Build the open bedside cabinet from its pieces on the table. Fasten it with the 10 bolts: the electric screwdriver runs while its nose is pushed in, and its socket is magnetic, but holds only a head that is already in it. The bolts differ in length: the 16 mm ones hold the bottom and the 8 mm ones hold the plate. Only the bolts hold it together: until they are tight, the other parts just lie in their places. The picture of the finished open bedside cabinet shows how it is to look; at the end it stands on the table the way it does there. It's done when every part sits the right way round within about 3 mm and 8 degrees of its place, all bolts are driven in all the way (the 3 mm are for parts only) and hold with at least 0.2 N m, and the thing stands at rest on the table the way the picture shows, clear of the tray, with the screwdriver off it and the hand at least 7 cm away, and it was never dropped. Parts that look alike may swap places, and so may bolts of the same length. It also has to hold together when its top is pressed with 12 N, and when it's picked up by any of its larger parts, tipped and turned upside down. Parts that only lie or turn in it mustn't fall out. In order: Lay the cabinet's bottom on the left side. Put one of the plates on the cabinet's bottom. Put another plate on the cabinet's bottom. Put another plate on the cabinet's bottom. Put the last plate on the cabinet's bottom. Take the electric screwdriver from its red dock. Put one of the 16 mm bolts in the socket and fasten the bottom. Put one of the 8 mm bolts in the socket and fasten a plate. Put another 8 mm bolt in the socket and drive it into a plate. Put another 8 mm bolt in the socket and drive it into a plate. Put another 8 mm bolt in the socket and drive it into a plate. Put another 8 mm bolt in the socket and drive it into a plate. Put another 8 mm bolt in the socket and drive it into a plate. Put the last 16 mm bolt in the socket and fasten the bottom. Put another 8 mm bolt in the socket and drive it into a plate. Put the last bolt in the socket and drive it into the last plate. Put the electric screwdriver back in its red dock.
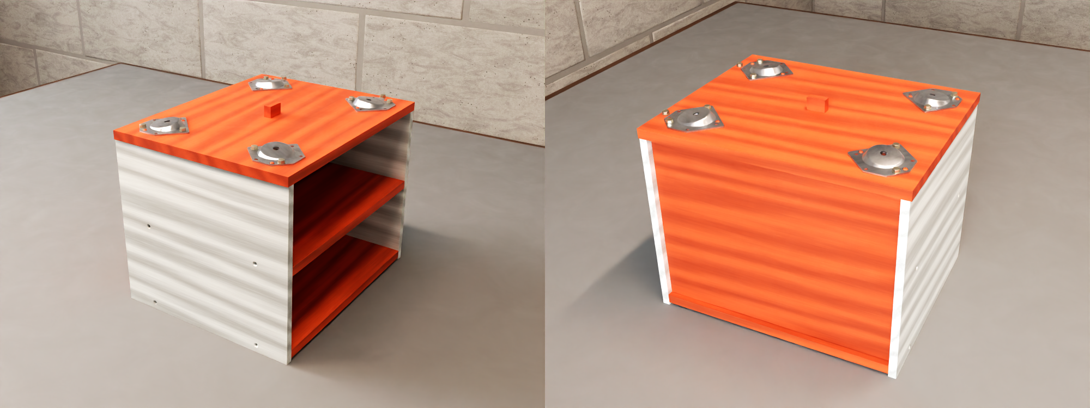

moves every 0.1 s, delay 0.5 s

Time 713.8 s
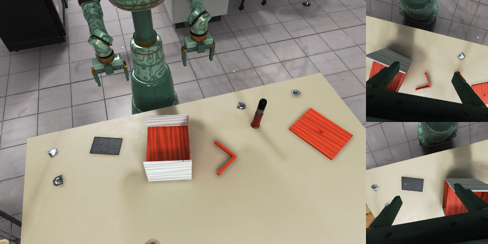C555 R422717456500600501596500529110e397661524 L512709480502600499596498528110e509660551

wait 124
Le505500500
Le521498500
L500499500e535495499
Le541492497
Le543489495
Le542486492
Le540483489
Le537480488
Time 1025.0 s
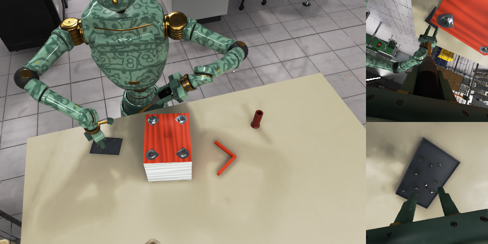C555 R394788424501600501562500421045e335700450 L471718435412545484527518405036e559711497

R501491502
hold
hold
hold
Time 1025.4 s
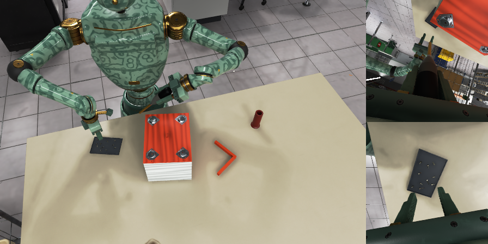C555 R396771426501600501547500412045e333692451 L471718435412545484527518405036e559711497

hold
hold
hold
hold
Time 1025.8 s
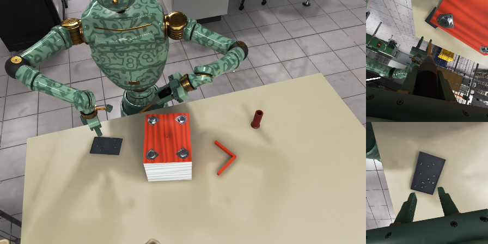C555 R397767427501600501545500411045e333691452 L471718435412545484527518405036e560711497

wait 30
R498504500500499500470
R496512498500496500500
R494522495500492500500
R493531493500487500500
R492536491500484500500
R491537491500484500500
R492532493500487500500
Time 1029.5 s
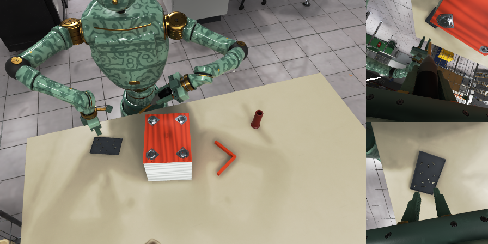C555 R396770426501600501548500412015e333692452 L471718435412545484527518405036e560711497

R493524495499491500500
R496514497499495500500
R498505500
hold
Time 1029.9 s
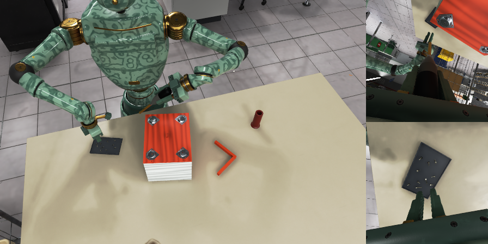C555 R393785422501600502565501424015e334699450 L471718435412545484527518405036e560711497

hold
hold
hold
hold
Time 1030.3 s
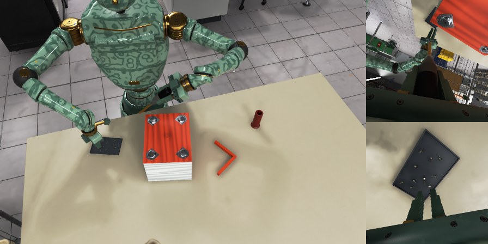C555 R391792421501600501572501430015e335703450 L471718435412545484527518405036e560711497

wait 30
R500500501500500500503
R503507504
R506516508500499500495
R507519509
R506519509
R504514506
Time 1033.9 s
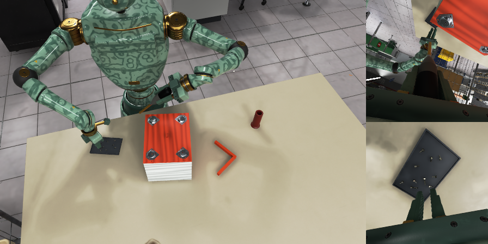C555 R391792421501600501572500430016e335703450 L471718435412545484527518405036e559711497

R501509503
R500504501
hold
hold
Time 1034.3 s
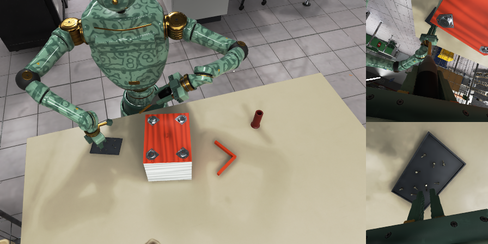C555 R393798424500600501572501431013e337708449 L471718435412545484527518405036e559711497

hold
hold
hold
R500500500500500500496
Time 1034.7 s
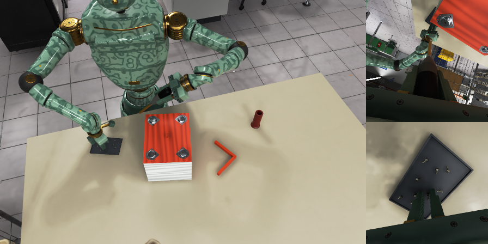C555 R394802425500600501572501431013e338709449 L471718435412545484527518405036e559711497

hold
R500500501500500500497
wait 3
R500499500500500500497
hold
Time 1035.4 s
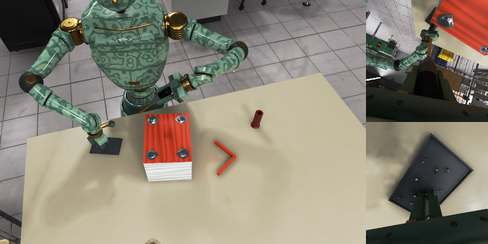C555 R394802425500600501572501431006e338710449 L471718435412545484527518405036e559711497

hold
R500500501500500500505
hold
hold
hold
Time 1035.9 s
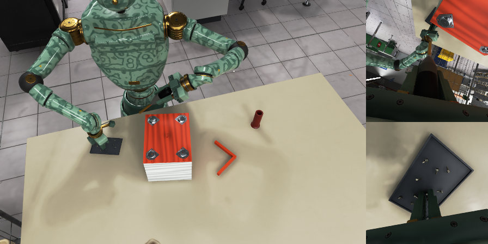C555 R394802425500600501572501431006e338710449 L471718435412545484527518405036e559711497

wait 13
R501497501500500500490
R503491503
R506490505
R508497507
R508504507
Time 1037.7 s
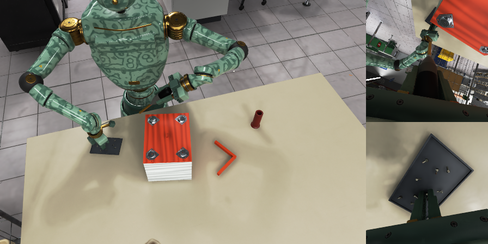C555 R394802425500600502572501431006e338710449 L471718435412545484527518405036e559711497

R505507504
R501505502
R500502501
R500500501500500500514
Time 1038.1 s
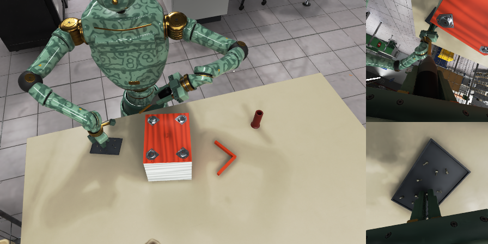C555 R395800426500600501572501431006e338708449 L471718435412545484527518405036e559711497

R500500500500500500505
hold
hold
R500499501
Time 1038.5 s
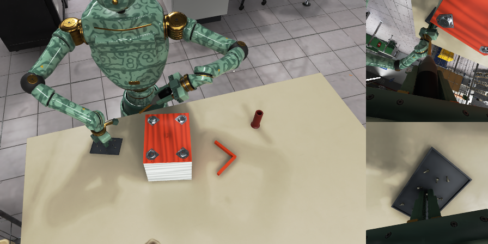C555 R397802428500600502572501431006e340710449 L471718435412545484527518405036e560711497

hold
R499499500500502500500
R496500498500506500500
R494501496500508500500
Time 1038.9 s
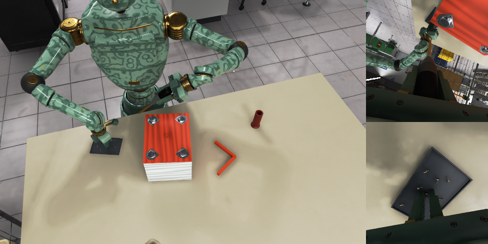C555 R397802428500600502572501431011e340710449 L471718435412545484527518405036e559711497

R494501496499506500500
R496501497499504500500
hold
hold
R499501499
